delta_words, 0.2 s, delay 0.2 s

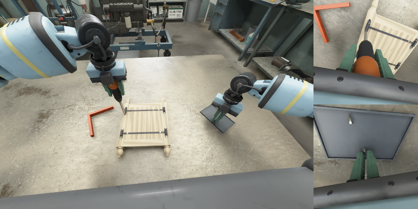R 297 487 289, -16 97 -20, 78 0 -62, 6. L -160 320 312, 0 100 0, 99 0 14, 37. Base. Head -5 52. Camera 1269, 0 79 62, 100 0 0

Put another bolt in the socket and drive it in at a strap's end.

R left 2 down 1 near 3 open 2 L down 1 tipaway 0 close 37 B500500500
